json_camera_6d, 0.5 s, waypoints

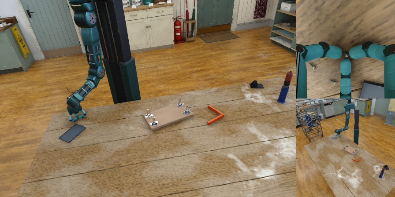R -503 140 1437, -3 70 72, 56 61 -57, 15, tips 0 -16 136, 14 8 136, -13 8 136. Base. Camera 870, -11 -82 -56
{"arm": {"position": [-0.503, 0.140, 1.437], "rotation": [0.831, -0.383, 0.404, 0.556, 0.606, -0.570], "gripper": 0.015, "thumb": [0.000, -0.016, 0.136], "index": [0.014, 0.008, 0.136], "middle": [-0.013, 0.008, 0.136]}, "base": [0.000, 0.000, 0.000]}

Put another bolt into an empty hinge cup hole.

{"arm": {"position": [-0.502, 0.141, 1.438], "rotation": [0.831, -0.384, 0.403, 0.556, 0.606, -0.569], "gripper": 0.000, "thumb": [0.000, -0.007, 0.136], "index": [0.007, 0.004, 0.137], "middle": [-0.006, 0.004, 0.137]}, "base": [0.000, 0.000, 0.000]}
